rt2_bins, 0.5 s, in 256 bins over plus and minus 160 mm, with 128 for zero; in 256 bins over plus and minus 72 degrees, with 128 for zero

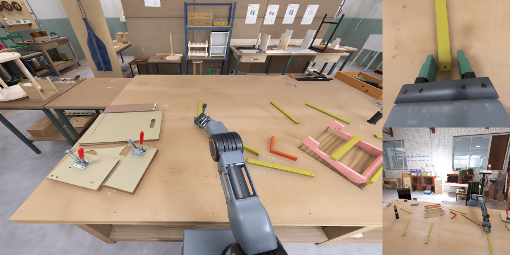R 809 106 782, 80 -2 -60, -2 -100 0, 46. Base. Camera 25 167 1382, 76 1 -65, 1 -100 0

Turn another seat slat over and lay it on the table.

0 128 128 128 128 128 128 153 128 128 128
